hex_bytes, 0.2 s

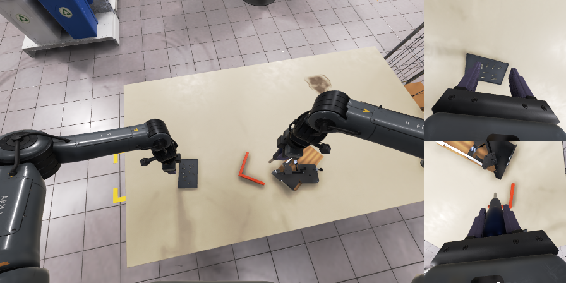R 267 643 204, -1 100 0, -18 0 -98, 35. L -180 778 189, -7 100 0, -9 0 100, 63. Base. Head 0 69. Camera 896, 0 93 36, 100 0 0

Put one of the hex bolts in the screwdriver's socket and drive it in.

800800800800800800FFF62179B8677F88638632D8800800800800800
